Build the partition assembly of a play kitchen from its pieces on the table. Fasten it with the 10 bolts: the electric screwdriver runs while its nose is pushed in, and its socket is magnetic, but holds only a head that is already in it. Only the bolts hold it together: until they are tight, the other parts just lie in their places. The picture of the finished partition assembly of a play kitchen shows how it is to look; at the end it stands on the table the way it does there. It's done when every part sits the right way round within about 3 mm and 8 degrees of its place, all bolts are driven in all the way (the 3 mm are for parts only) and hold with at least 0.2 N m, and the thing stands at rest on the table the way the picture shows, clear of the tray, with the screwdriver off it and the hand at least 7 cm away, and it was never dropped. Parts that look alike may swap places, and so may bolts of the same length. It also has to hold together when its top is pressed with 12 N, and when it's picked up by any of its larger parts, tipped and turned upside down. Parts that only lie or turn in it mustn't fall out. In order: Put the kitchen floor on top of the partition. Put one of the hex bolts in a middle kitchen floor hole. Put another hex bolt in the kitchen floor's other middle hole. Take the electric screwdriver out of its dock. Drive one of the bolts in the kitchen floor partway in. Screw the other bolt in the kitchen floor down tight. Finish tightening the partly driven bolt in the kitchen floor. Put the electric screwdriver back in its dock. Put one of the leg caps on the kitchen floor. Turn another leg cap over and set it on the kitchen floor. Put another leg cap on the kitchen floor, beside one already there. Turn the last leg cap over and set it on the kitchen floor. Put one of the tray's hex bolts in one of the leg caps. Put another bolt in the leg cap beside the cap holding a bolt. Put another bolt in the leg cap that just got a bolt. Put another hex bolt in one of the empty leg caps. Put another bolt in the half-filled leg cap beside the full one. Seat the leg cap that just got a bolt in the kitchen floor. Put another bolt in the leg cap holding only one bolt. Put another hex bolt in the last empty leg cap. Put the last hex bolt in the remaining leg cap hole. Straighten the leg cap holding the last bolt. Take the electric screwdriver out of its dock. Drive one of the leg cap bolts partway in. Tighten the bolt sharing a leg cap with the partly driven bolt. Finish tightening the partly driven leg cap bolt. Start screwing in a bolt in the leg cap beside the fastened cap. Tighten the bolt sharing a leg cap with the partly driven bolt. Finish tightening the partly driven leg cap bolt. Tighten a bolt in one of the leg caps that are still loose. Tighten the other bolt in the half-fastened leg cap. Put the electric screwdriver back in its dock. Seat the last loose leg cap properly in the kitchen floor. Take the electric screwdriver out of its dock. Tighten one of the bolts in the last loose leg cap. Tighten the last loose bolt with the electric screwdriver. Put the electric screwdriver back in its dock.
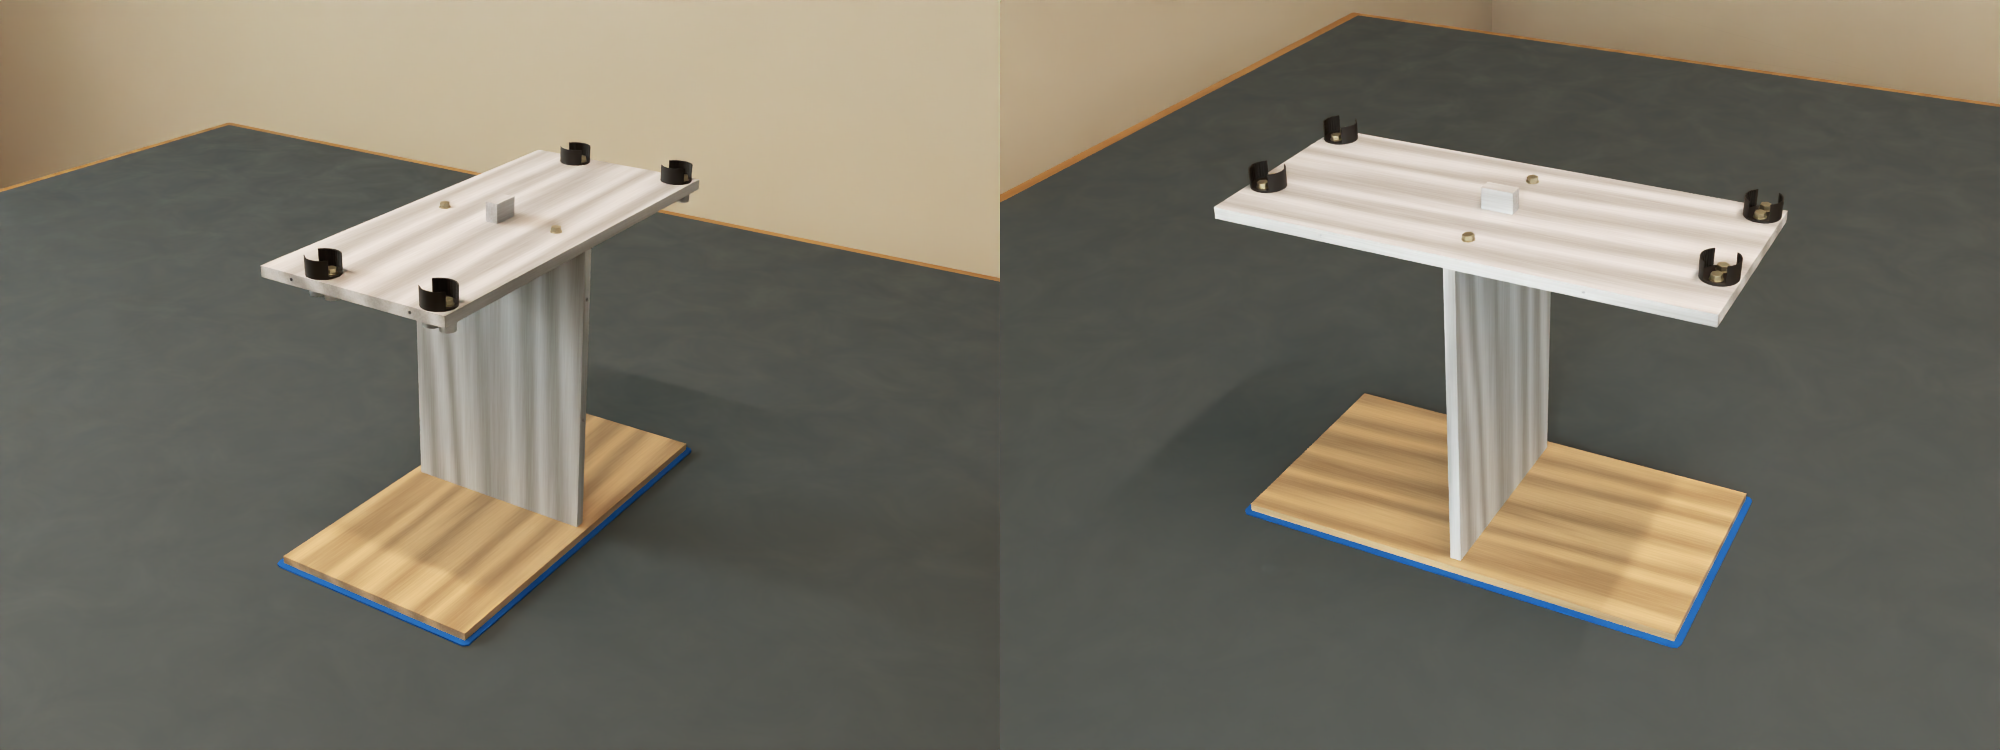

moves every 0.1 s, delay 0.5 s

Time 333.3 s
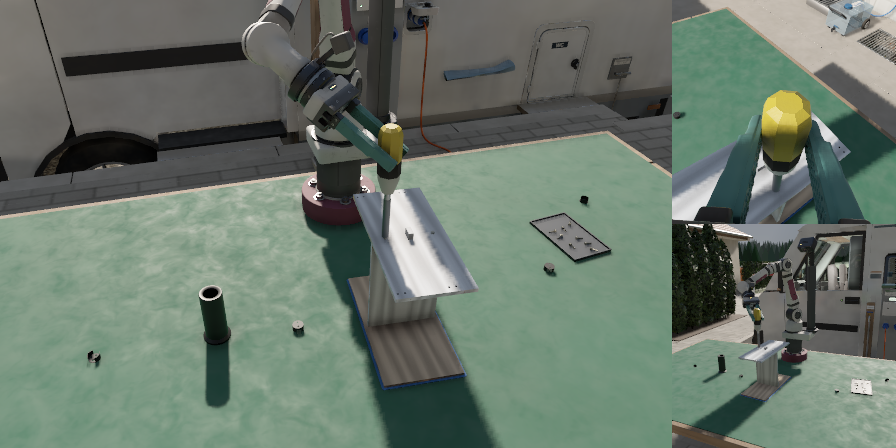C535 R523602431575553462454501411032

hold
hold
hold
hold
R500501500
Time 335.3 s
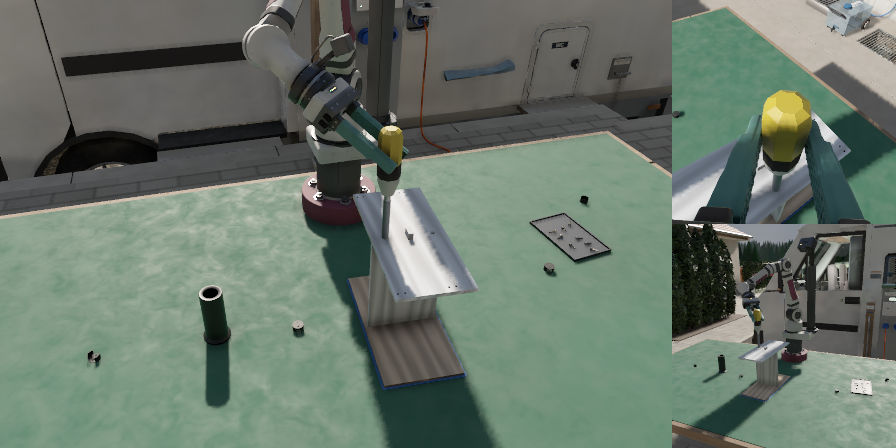C535 R523603431575553461454501411032

hold
R501503500501500500500
hold
hold
R500503500
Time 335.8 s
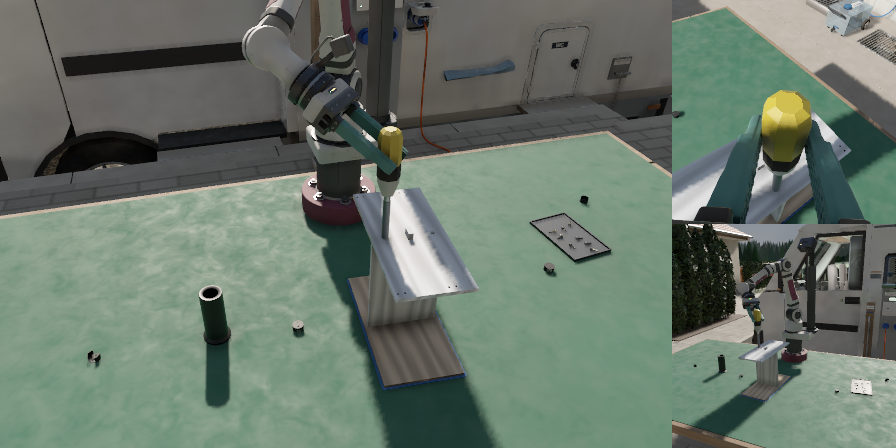C535 R523604431576553461454501411032

hold
hold
hold
R501503500
hold
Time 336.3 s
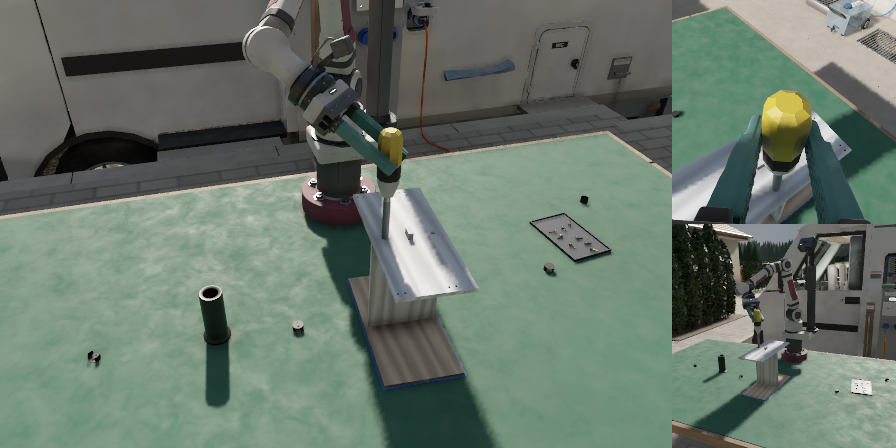C535 R523604431575553461454501411032

hold
hold
hold
hold
hold
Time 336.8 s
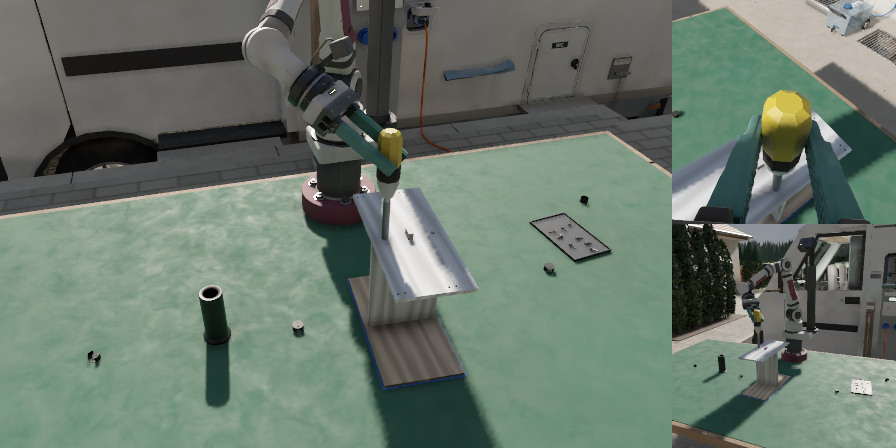C535 R523604431575553462454501411032

hold
hold
hold
hold
hold
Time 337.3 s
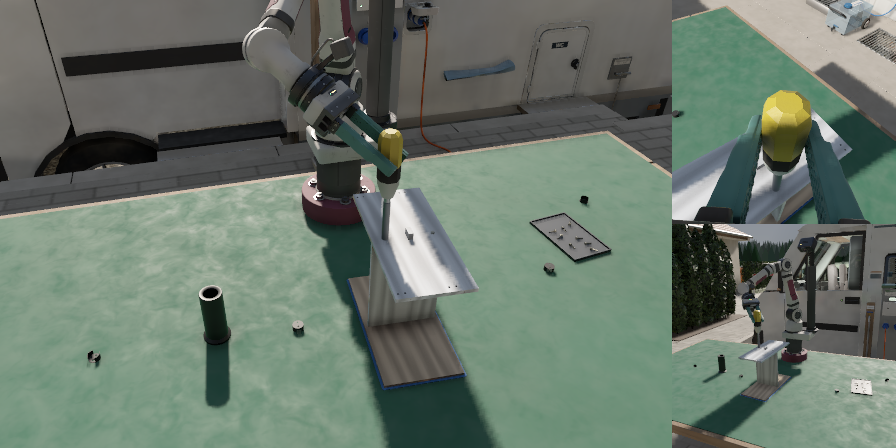C535 R523604431575553462454501411032

hold
R500501500
R500502500
hold
hold
